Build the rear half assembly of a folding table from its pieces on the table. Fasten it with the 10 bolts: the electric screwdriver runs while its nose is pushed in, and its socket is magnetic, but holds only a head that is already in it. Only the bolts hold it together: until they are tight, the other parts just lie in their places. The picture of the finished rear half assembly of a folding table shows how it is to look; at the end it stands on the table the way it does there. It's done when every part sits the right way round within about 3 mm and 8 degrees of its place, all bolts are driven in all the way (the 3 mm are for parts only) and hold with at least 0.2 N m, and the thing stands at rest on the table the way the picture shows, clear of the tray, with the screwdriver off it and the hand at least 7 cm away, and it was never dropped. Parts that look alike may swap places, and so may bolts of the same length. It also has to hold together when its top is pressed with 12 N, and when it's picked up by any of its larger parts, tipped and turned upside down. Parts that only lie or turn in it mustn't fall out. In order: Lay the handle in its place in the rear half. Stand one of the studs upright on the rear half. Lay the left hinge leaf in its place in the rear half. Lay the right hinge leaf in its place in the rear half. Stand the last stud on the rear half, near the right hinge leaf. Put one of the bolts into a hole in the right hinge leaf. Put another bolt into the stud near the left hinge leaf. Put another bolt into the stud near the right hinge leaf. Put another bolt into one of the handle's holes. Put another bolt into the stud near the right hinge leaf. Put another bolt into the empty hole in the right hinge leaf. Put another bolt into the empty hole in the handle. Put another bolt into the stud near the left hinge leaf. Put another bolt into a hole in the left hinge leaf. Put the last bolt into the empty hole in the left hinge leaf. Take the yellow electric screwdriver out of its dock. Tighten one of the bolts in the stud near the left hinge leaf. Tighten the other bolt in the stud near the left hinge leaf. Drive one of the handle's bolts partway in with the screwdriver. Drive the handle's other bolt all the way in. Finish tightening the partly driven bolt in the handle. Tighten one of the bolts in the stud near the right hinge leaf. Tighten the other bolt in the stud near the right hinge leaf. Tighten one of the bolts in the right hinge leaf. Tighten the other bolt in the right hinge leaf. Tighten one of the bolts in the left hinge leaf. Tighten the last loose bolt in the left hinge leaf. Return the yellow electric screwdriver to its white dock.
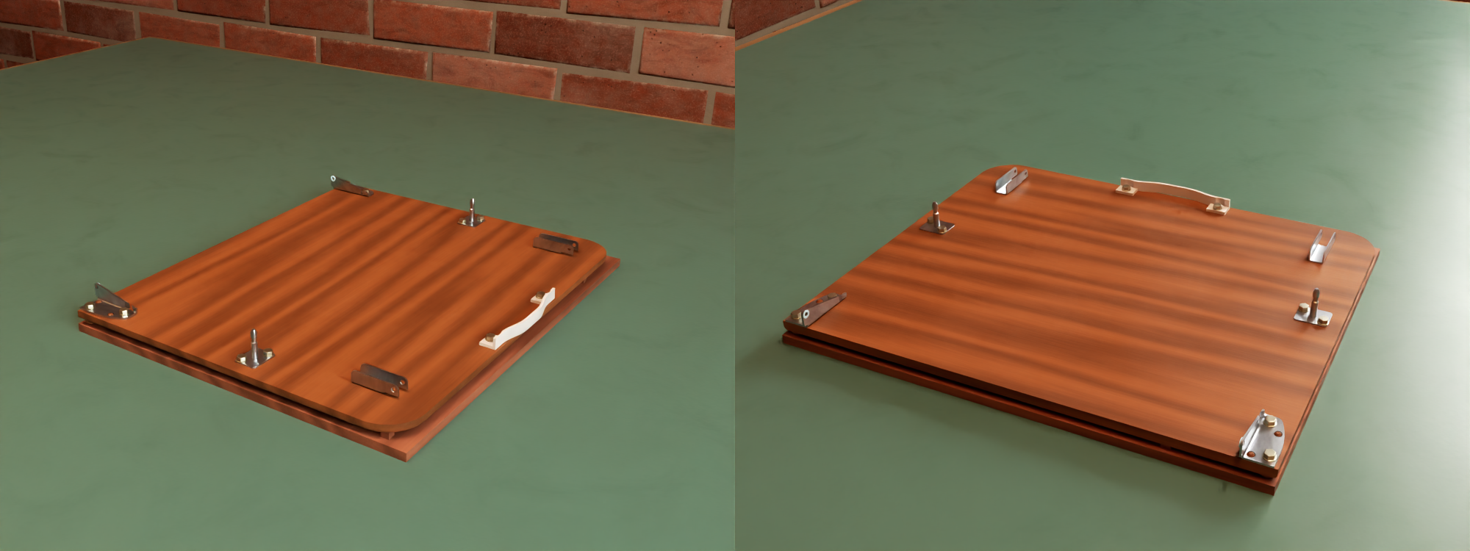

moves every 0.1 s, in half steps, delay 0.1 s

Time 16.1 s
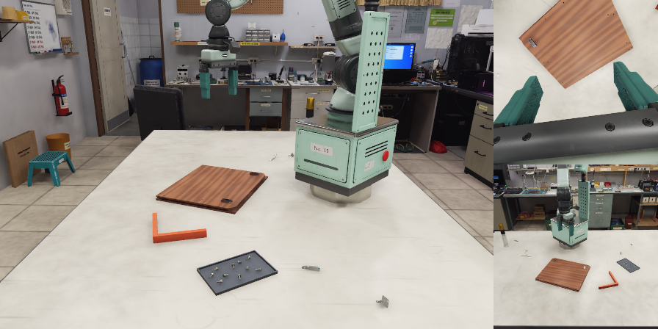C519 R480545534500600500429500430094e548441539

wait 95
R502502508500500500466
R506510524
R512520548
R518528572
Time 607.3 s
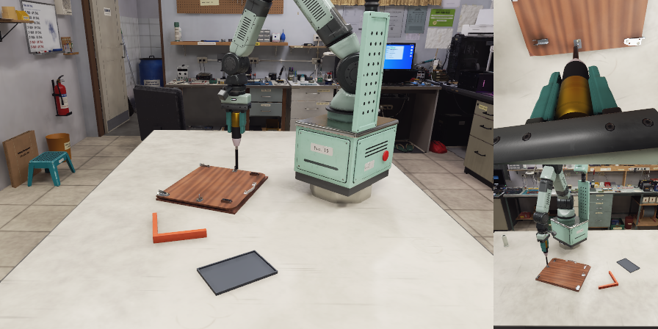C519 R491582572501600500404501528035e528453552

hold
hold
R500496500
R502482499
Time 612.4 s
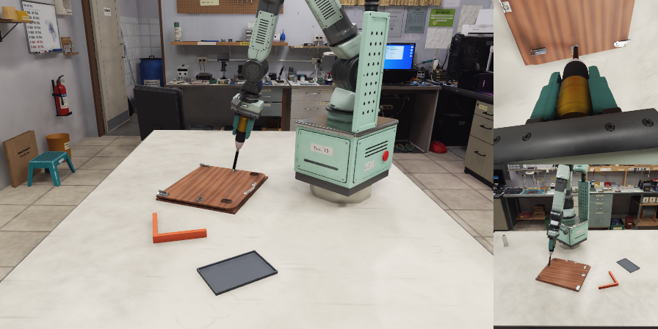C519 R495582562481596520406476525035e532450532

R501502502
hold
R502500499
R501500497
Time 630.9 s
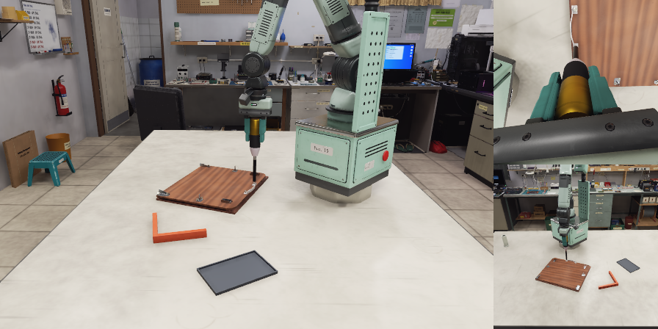C519 R507581538500600499402500521035e538446532

R500504500
R500502500
hold
R500500500
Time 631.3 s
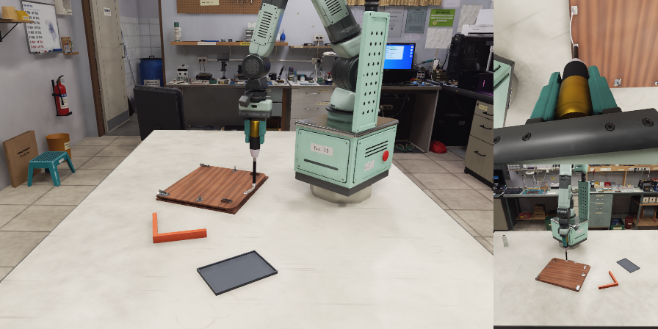C519 R507581538500600499402500521035e537447532

hold
R497500499
hold
R498500501
R499500503500500500500
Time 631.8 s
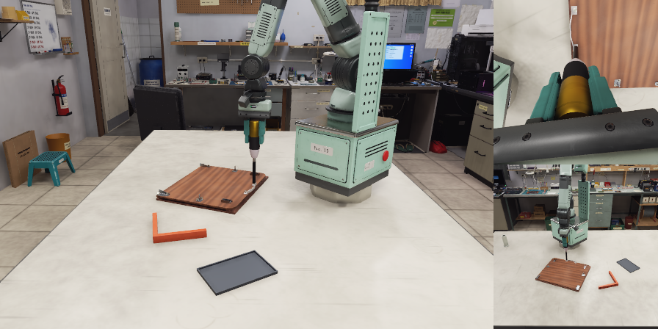C519 R507582538500600499402500521035e537447532

R500498504
R501498502
R504498500
R502498499
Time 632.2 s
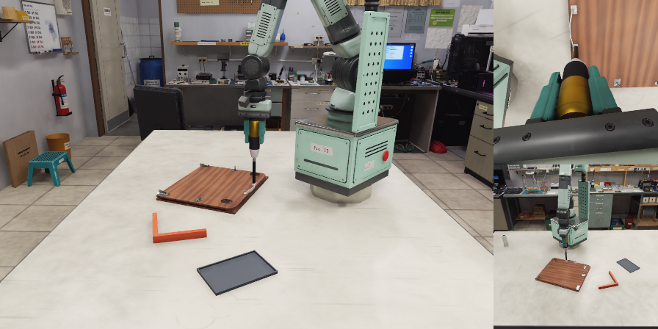C519 R507582538500600499402500521035e537447532

R497498499
hold
R500500500
R500500500
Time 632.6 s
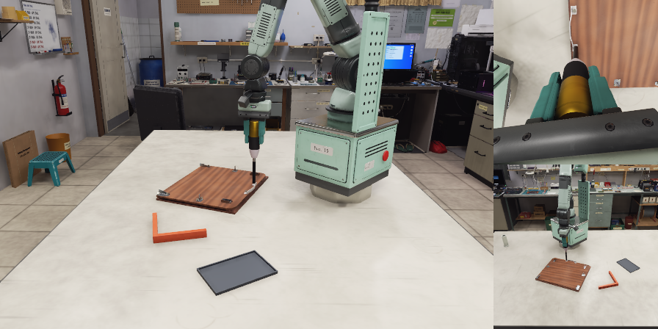C519 R506582538500600499402500521035e537447532

R500500500
hold
hold
hold
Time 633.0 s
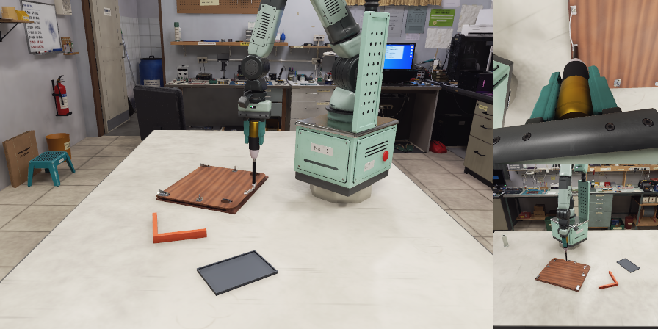C519 R506582538500600499402500521035e536448532

hold
Re499502489
hold
hold
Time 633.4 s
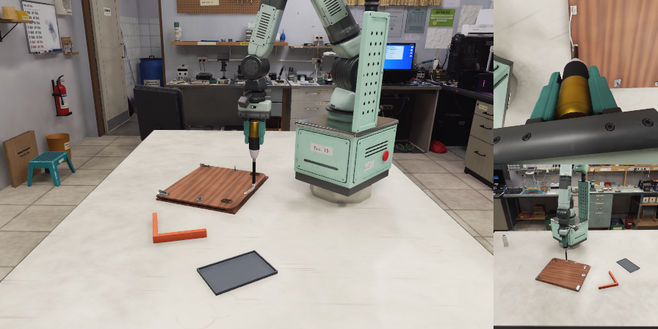C519 R506582538500600499402500521035e536448531

hold
hold
R500502500
hold
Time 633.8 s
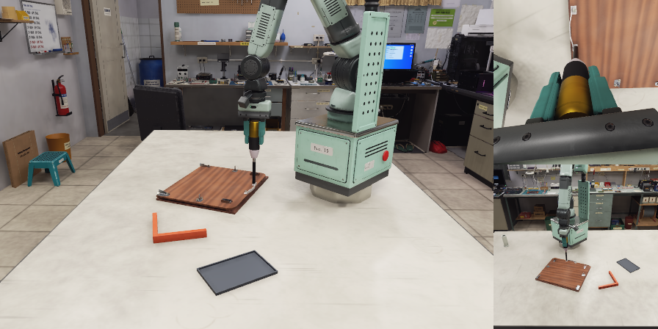C519 R506582538500600499402500521035e536448531

R500504500
hold
R500504500
hold
R500504500
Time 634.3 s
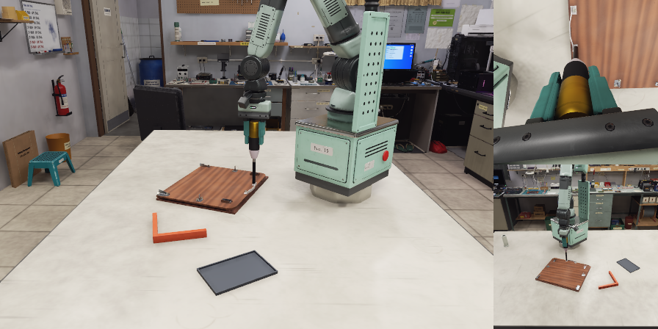C519 R506582538500600499402500521035e536448531

hold
hold
R502504499
hold
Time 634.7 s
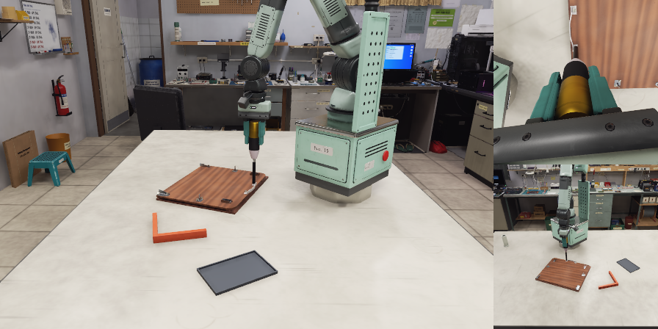C519 R506582538500600499402500521035e536448531

hold
R500504500
hold
hold
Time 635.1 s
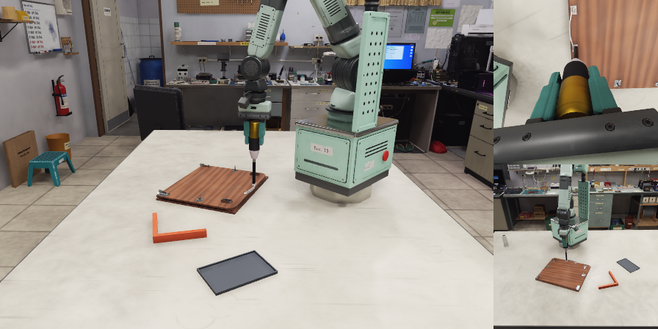C519 R506583538500600499402500521035e536448531

hold
hold
hold
hold
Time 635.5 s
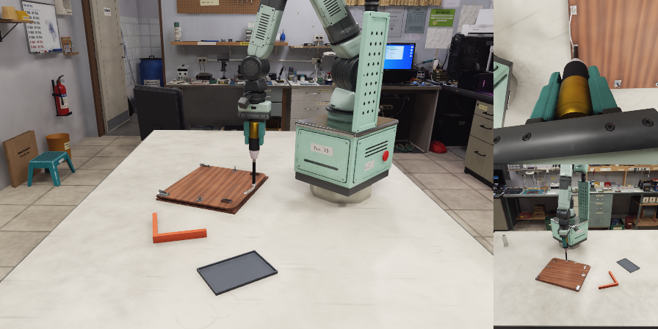C519 R506583538500600499402500521035e536448531

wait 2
R500502500500498500500
R500500500500494500500
R502496499500492500500
R502496499500490500500
